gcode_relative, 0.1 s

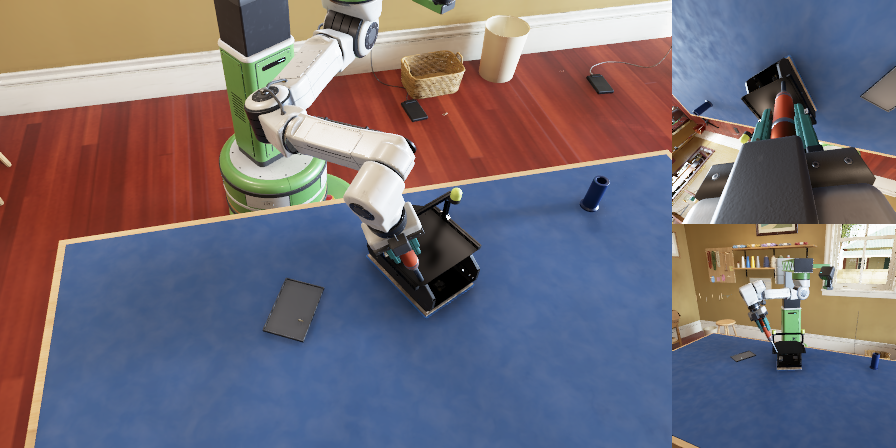R 817 -313 1005, 6 39 -92, -43 -82 -38, 30. Base. Camera 1205 -844 1819, -49 44 -75, 67 74 0

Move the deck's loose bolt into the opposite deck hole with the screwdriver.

G91 G1 X-0.9 Y-4.7 Z-2.8 A1.9 B-0.5 C0.0 S0.4
